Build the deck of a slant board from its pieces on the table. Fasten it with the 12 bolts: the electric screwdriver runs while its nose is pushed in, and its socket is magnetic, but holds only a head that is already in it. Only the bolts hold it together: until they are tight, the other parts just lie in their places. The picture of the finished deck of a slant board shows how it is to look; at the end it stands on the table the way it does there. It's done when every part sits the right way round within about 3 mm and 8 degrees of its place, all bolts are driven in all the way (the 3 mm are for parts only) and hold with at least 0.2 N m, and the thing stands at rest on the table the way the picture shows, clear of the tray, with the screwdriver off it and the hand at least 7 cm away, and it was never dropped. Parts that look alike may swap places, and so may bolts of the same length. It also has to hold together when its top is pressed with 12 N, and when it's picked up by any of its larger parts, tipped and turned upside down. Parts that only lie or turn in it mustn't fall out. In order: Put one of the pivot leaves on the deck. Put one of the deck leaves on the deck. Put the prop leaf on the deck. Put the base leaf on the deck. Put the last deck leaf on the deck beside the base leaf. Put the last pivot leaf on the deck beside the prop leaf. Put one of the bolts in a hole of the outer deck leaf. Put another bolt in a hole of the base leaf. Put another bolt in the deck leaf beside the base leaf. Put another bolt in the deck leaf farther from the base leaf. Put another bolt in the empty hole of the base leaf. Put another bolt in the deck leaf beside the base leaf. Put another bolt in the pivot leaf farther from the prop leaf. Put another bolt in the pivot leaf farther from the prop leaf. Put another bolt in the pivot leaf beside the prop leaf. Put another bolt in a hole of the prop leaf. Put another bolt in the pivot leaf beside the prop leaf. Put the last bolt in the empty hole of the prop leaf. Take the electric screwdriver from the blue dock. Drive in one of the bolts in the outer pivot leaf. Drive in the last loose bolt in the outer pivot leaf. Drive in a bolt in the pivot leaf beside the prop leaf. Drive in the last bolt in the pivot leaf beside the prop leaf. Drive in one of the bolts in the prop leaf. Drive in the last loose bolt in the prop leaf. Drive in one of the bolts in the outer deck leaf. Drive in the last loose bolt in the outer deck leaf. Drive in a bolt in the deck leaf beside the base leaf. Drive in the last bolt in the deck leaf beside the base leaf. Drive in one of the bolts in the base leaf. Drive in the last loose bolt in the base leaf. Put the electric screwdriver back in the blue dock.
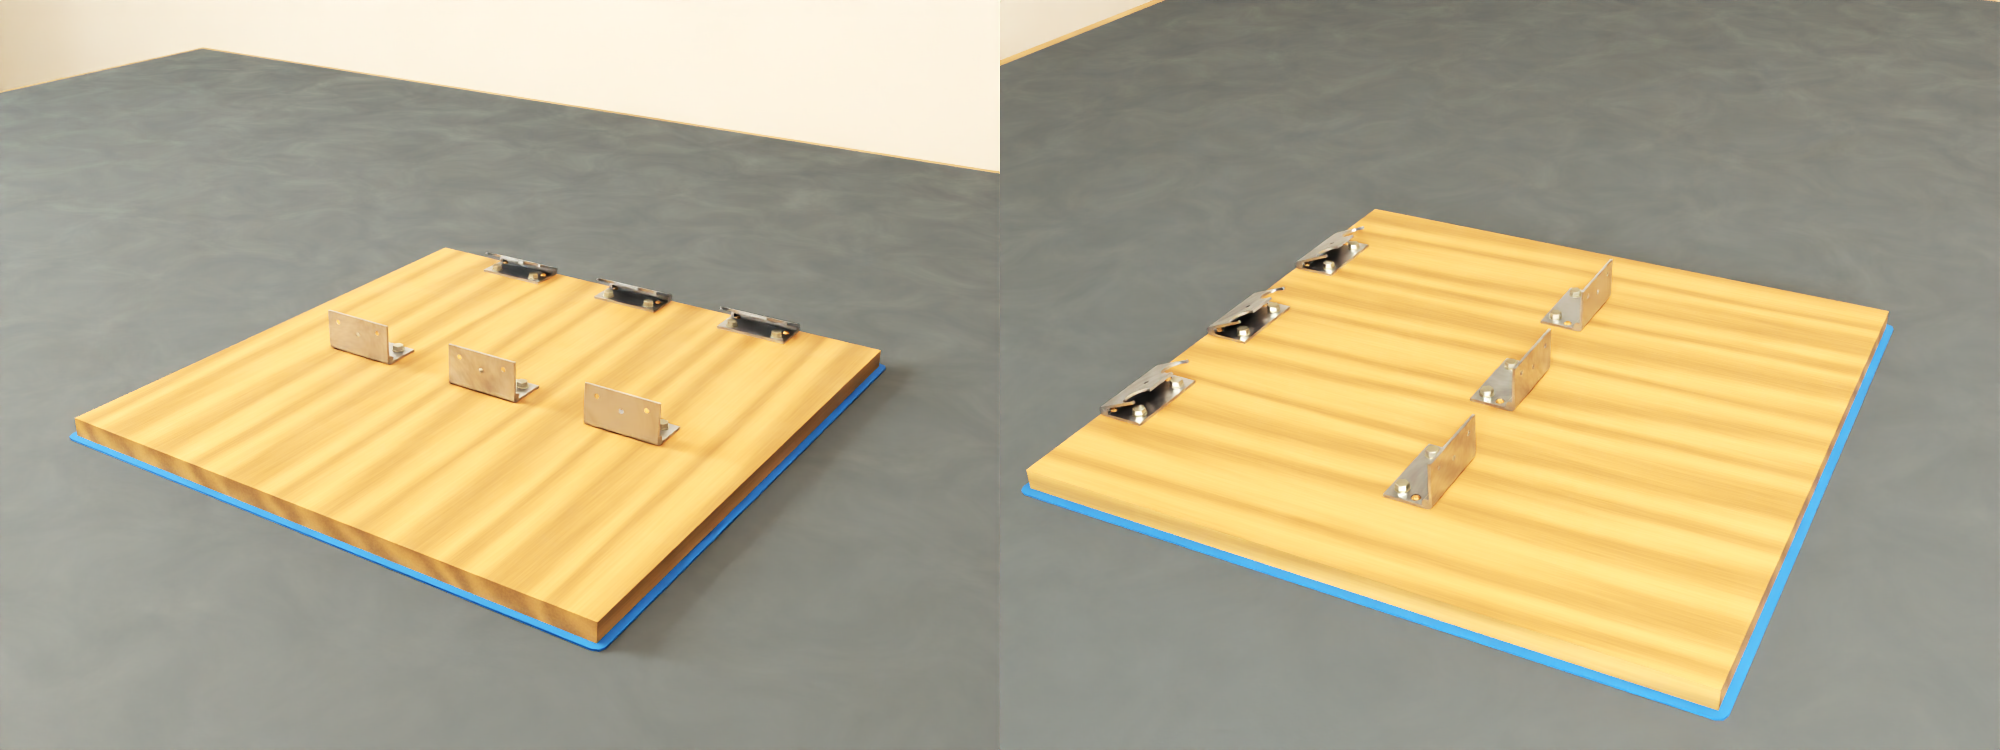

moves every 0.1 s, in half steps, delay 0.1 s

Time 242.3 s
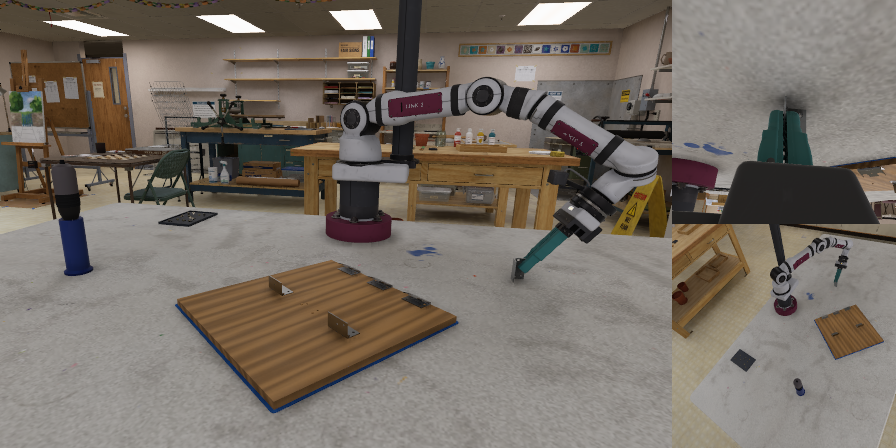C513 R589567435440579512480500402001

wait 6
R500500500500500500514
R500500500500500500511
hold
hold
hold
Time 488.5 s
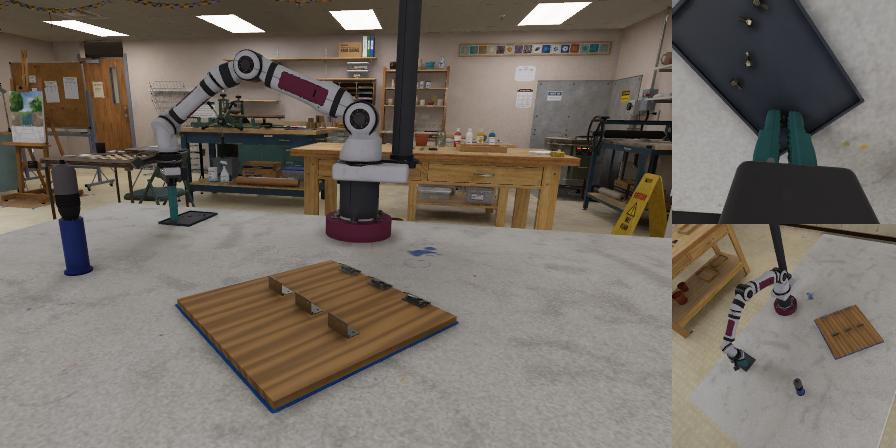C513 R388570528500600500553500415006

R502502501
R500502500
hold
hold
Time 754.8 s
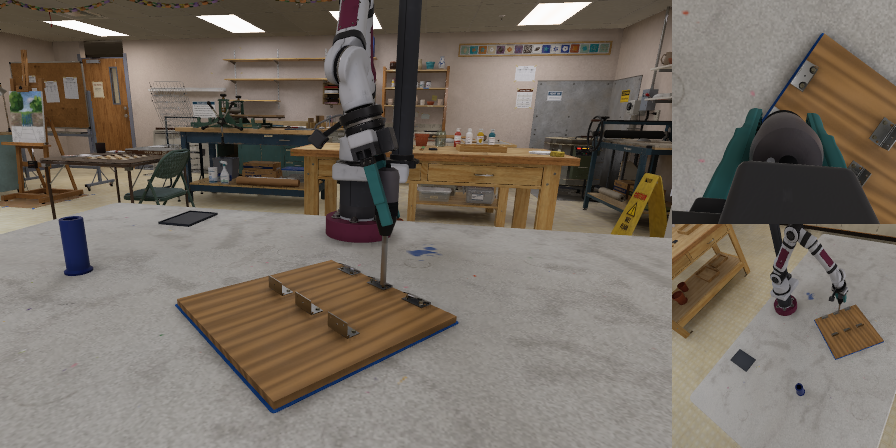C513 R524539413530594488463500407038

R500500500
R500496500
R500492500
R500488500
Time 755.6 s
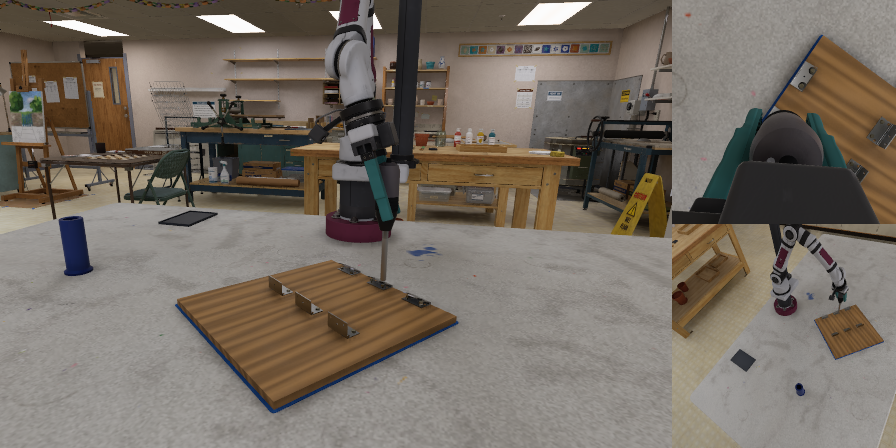C513 R524537414530595488463500407038

R499490502
R498494504
R499496506
R499498506
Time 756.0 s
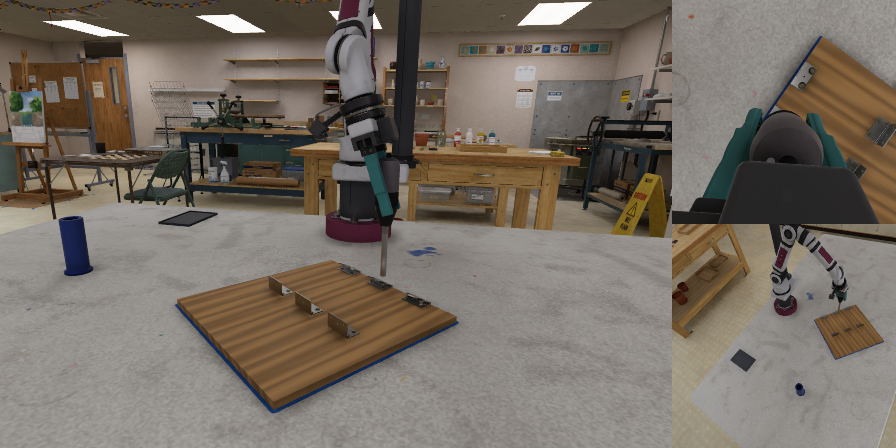C513 R524535414530595488463500407038

R499498506
hold
hold
hold
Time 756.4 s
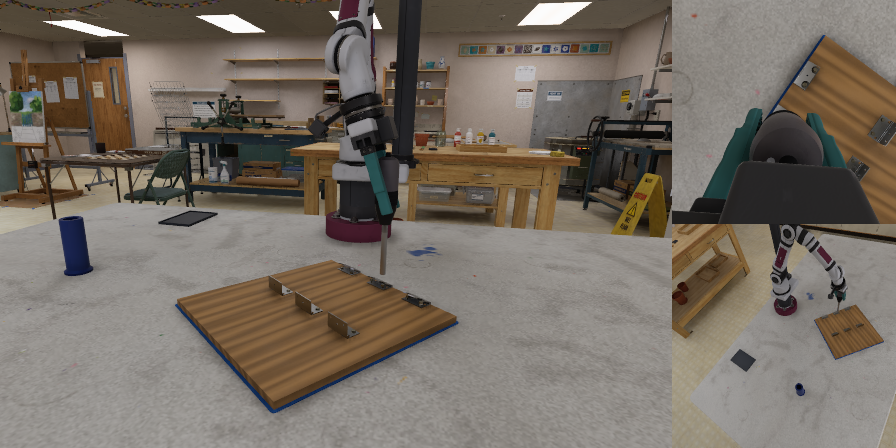C513 R524535415530595488463500407038

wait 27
R499500497
R500504496
R501506494
R501504494
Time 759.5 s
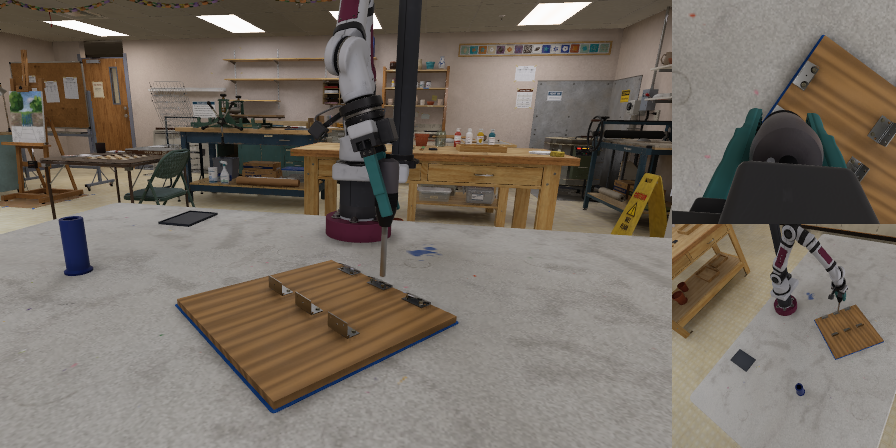C513 R524536414530595488463500407038

R500504496
R501504498
R500504500
R500504500
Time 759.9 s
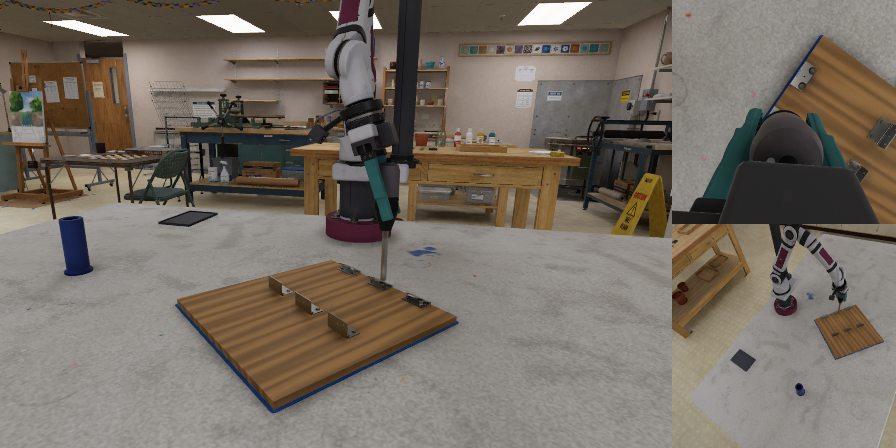C513 R524538414530595488463500407038

R500504500
R500504500
R499504502
R499504502
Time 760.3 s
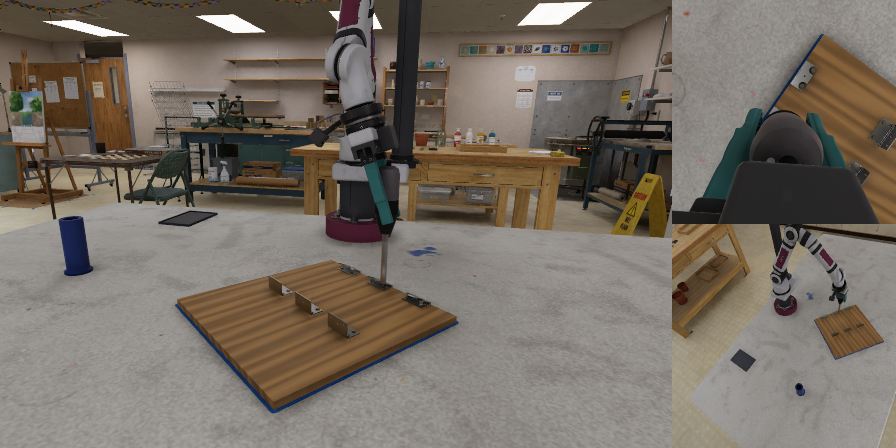C513 R524539414530595488463500407038

R498502499
hold
hold
hold
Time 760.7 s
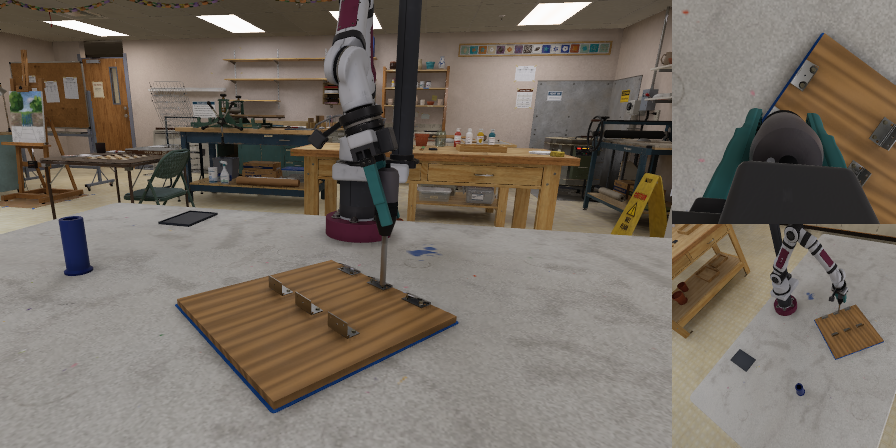C513 R524540413530594488463500407038

hold
hold
hold
R500502500
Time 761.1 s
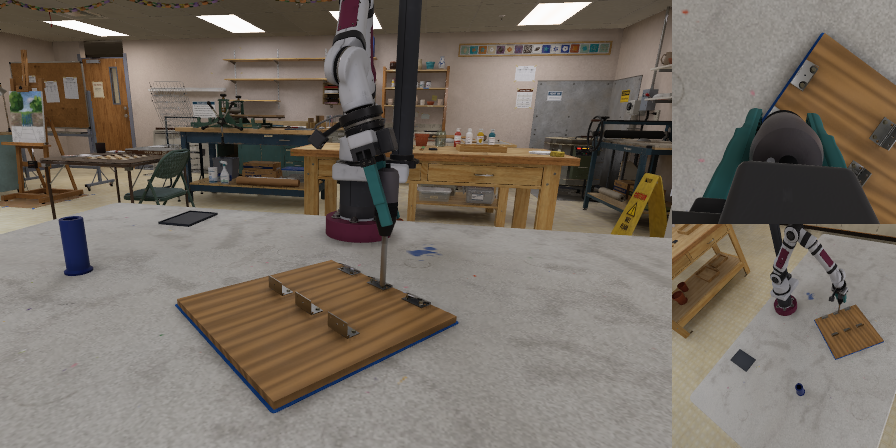C513 R524540414530595488463500407038

R500508500
R500510500
R500512500
hold
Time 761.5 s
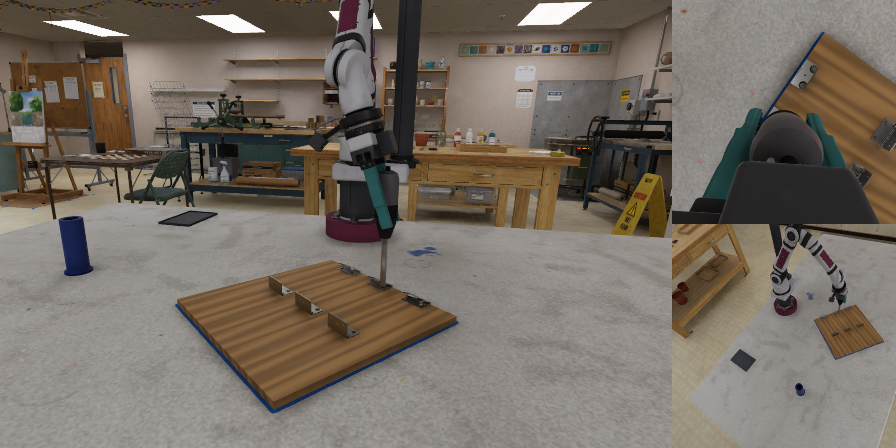C513 R524541413530594488463500407038

R500504500
hold
R499506502
hold
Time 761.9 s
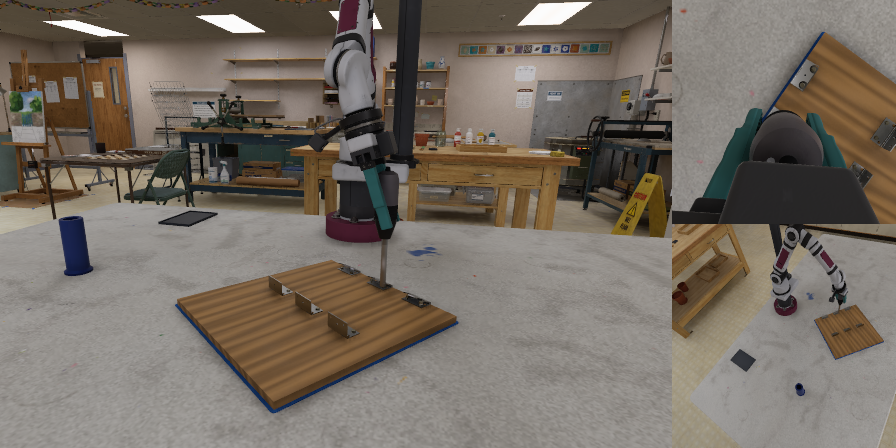C513 R524541413530594488463500407038

R500506500
R502508501
hold
hold
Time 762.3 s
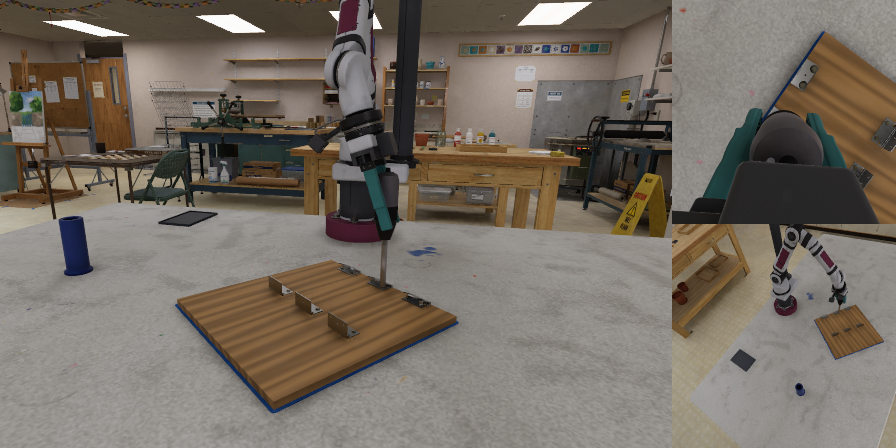C513 R524541413530595487463499407038

R500506500
hold
R500508500
hold
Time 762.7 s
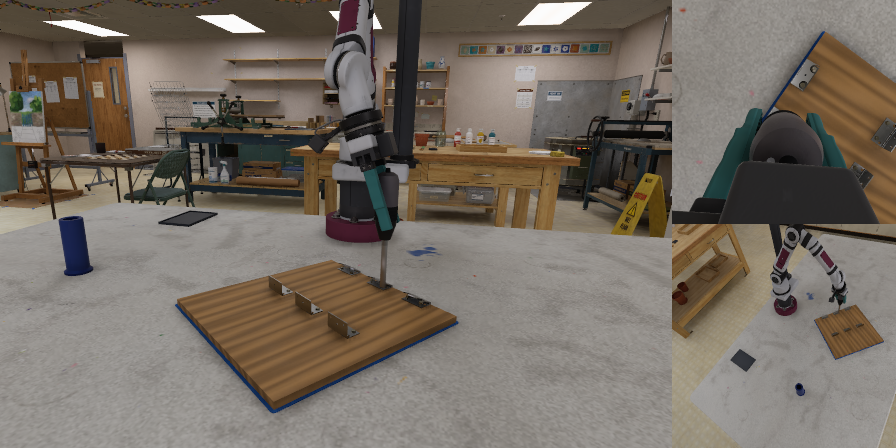C513 R524541413530595488463500407038

hold
hold
hold
hold
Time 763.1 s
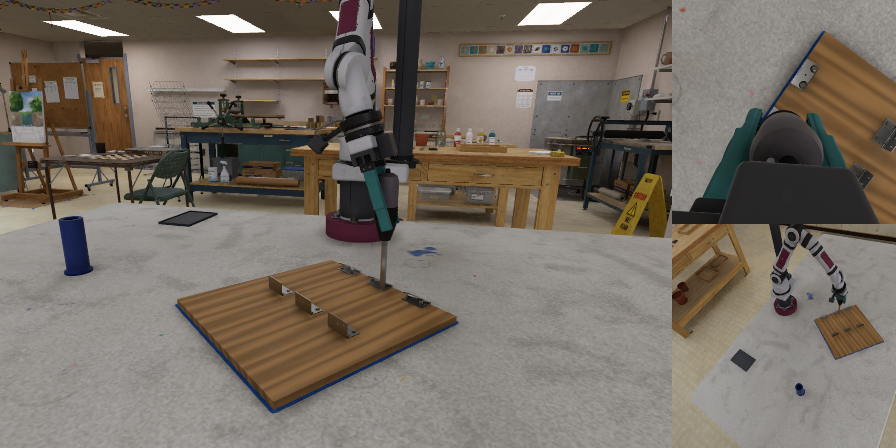C513 R524542413530594488463500407038

R499508502
hold
hold
hold
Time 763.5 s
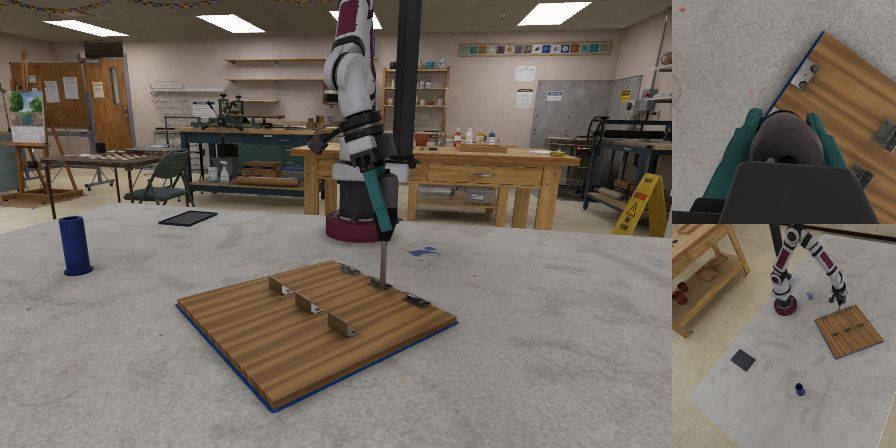C513 R524542413531594487463499407038

hold
R502508501
hold
hold
